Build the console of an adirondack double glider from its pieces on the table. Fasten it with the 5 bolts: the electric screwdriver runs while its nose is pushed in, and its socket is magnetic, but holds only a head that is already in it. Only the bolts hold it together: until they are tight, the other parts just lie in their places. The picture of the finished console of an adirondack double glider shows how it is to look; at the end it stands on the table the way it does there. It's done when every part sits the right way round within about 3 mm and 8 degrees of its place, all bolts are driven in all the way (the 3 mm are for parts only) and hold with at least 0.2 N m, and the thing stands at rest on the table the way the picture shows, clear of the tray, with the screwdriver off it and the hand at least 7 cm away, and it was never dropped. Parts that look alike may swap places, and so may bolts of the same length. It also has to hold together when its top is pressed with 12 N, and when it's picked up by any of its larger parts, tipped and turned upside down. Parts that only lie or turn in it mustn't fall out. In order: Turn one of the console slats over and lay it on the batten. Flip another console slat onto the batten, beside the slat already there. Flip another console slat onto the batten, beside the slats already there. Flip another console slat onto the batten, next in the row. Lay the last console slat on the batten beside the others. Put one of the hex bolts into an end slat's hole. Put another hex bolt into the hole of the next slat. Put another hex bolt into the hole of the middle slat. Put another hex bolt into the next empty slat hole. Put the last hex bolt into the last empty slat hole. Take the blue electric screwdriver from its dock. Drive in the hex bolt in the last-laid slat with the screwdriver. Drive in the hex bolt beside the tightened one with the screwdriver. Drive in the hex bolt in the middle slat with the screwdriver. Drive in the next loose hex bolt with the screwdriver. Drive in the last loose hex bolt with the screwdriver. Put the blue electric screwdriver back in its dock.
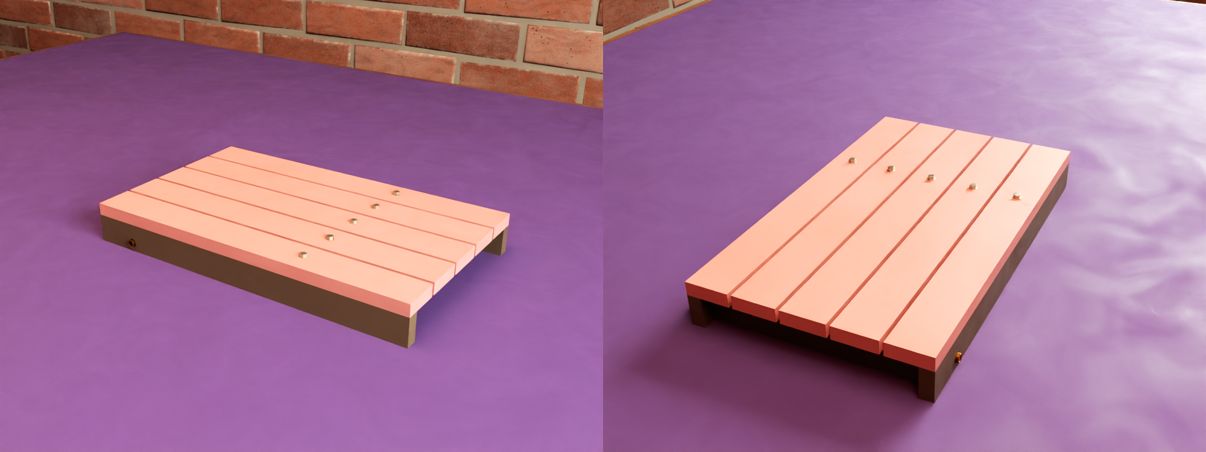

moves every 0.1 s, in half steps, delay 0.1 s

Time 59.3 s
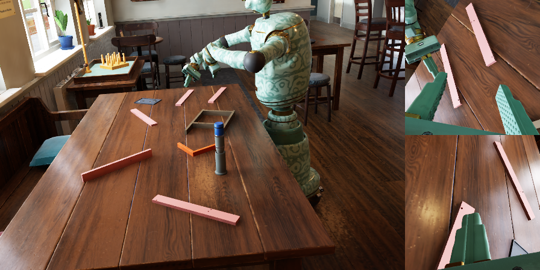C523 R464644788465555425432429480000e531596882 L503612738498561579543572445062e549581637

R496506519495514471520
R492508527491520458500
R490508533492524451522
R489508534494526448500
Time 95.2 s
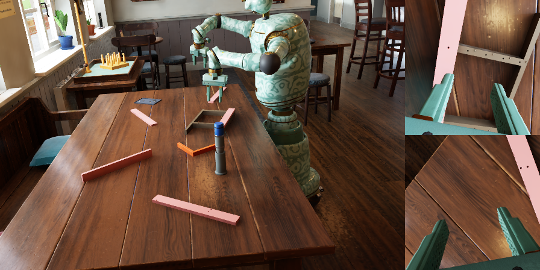C523 R488623823497595532588517455062e518560870 L503633677491600498405492529047e563581630

R550558447530492477500 L440410503500500510500
R550558447528492476500 L442412501499498512500
R550558450527494475500 L446420502499498512500
R549556452527494475500 L458436503500500510500
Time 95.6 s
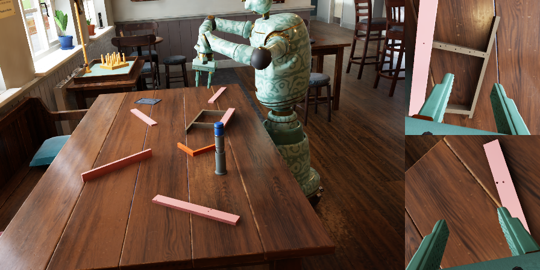C523 R498636812510585552592511464062e507562848 L490614677484599498405485528047e554576634

R543550453522494477500 L472456501
R533538463518496483500 L487478500500500503500
R524526475511498488500
R513512490505500494500
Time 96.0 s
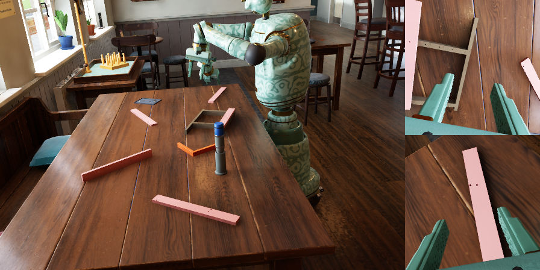C523 R507647803521571567595502468062e502569826 L483604677480598498406481528047e549572636

hold
hold
R500500500
hold
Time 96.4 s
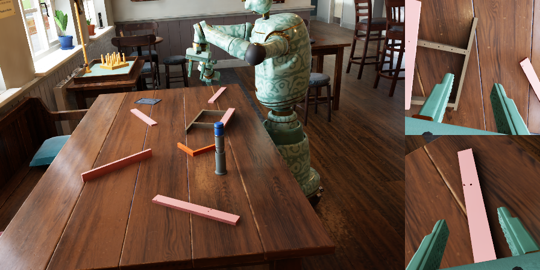C523 R508648801523569568595500468062e502571823 L483604677479598498406481528047e549572636

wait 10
R502500501
R504514505e500518507
R504532511
R506548515
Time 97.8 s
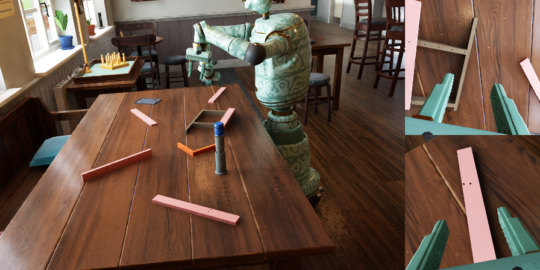C523 R509650802523569568595500468062e502572824 L483604677479598498406481528047e549572636

R510558517
R506554515
R504544511
R504532505
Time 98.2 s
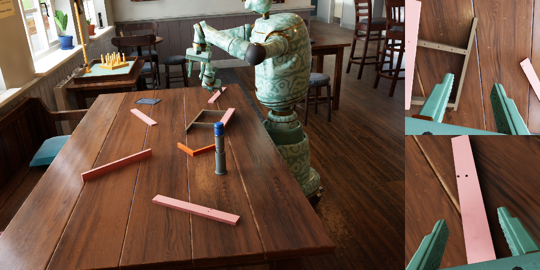C523 R510662805523569569595500468062e502581826 L483604677479598498406481528047e549572636

R503524502
R500512500
R501504498
hold
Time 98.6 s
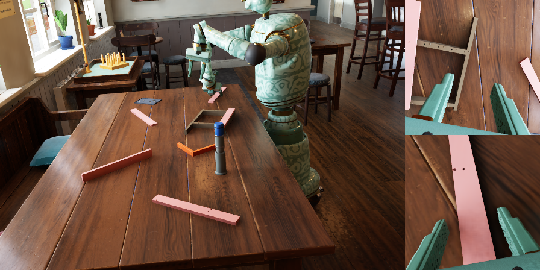C523 R510666805523569568595500468062e502586826 L483604677479598498406481528047e549572636

hold
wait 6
R502498501500498500460
R502498501500498500460
R500500500500500500460
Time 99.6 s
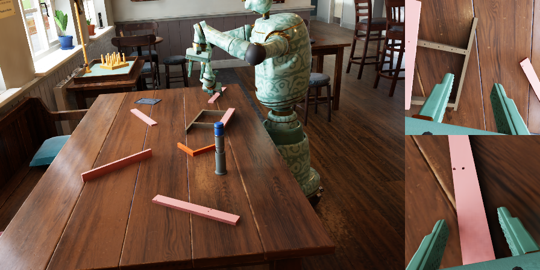C523 R510666805522569568595500469053e502586826 L483604677479598498406481528047e549572636

R500500500500500500490
R500500500500500500490
R500500500500500500490
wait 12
L500500500500500500505
R500482500e500492507 L502506517509504502500
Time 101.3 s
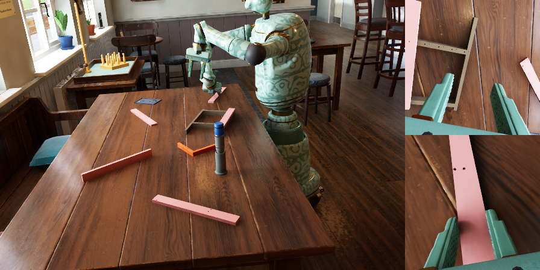C523 R510666805522569569595500469034e502586826 L483604677479598498406481528047e549572636

R500458500 L503514540520508500504
R495436496496500502500 L506522565533514500500
R486422489490498503500 L509528587544518501504
R473416479479496504500 L512532597550520503500
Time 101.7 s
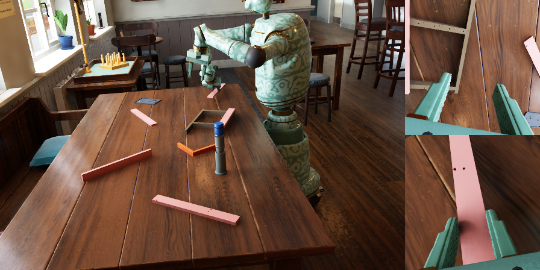C523 R509656805521571567595500470034e502580828 L484608687480597516408476531057e550575636

R458416473471494505500 L511532601555520504504e511542496
R450416470466492509500 L511530601555520504500
R448414466463492509500 L511528598554520505500
R448414463463492509500e513472545 L513526595554520508500
